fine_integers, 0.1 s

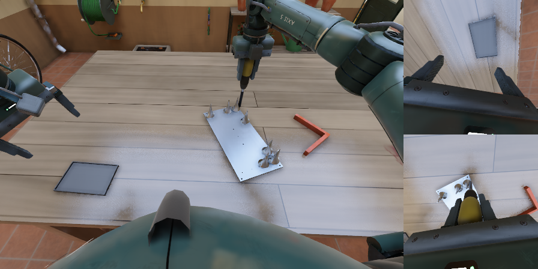R 629 -228 159, 1 0 -100, 0 -100 0, 35. L 404 280 197, 25 0 -97, -74 64 -19, 110. Base. Camera 108 -10 477, 66 -8 -75, -13 -99 0
62906,-22789,15949,31383,30,215,3463,40382,28003,19733,-12342,26279,-1526,10962,0,0,0

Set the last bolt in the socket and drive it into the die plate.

62895,-22886,15850,31366,22,198,83,40340,28014,19777,-12339,26271,-1535,10962,-3,-10,-1
